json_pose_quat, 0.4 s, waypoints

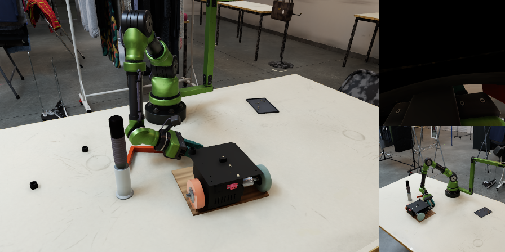R 318 -17 19, 24 88 -42, -97 26 0, 33. Camera 1000 -427 557, -77 42 -49, 47 88 2
{"arm": {"position": [0.318, -0.017, 0.019], "rotation": [0.428, -0.513, 0.668, 0.327], "gripper": 0.033}}

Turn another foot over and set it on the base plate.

{"arm": {"position": [0.318, -0.017, 0.020], "rotation": [0.428, -0.513, 0.669, 0.326], "gripper": 0.000}}
